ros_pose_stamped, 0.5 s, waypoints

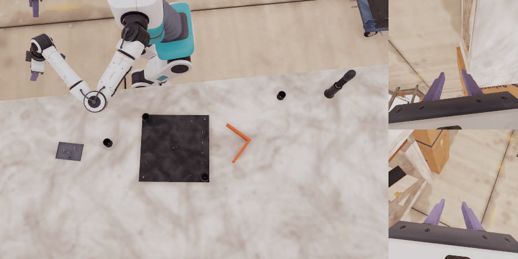R 566 -71 92, 41 14 -90, 31 -95 0, 54. L 555 264 92, 55 2 -83, -3 100 0, 54. Base. Camera -121 957 1375, -2 -26 -96, -100 10 -1
right_pose: {position: {x: 0.5662, y: -0.0714, z: 0.0918}, orientation: {x: -0.963, y: -0.152, z: -0.221, w: 0.036}}
right_gripper: {position: 0.0537}
left_pose: {position: {x: 0.5554, y: 0.2645, z: 0.0924}, orientation: {x: -0.016, y: 0.957, z: 0.006, w: 0.289}}
left_gripper: {position: 0.0536}
base: {forward: 0.0000, left: 0.0000, turn_left: 0.000}

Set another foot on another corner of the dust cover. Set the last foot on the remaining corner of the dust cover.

right_pose: {position: {x: 0.5663, y: -0.0599, z: 0.0936}, orientation: {x: -0.960, y: -0.164, z: -0.222, w: 0.040}}
left_pose: {position: {x: 0.5479, y: 0.2767, z: 0.0930}, orientation: {x: -0.027, y: 0.956, z: 0.009, w: 0.291}}
base: {forward: 0.0051, left: 0.0000, turn_left: 0.033}
